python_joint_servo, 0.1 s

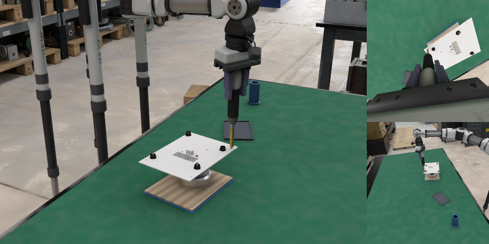R joints 67 99 -91 59 -80 97 22, 748 -391 261, -5 5 -100, -50 -86 -1, 34. Torso joints 677. Base. Camera 1157 -1436 670, -43 81 -40, 88 47 -1
arm.servo_j([1.173, 1.728, -1.583, 1.025, -1.395, 1.701, 0.388])
arm.gripper.move(0.034)
torso.move(0.677)
base.move(0.000, 0.000, 0.000)

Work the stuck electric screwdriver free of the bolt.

arm.servo_j([1.175, 1.733, -1.586, 1.043, -1.403, 1.694, 0.401])
arm.gripper.move(0.000)
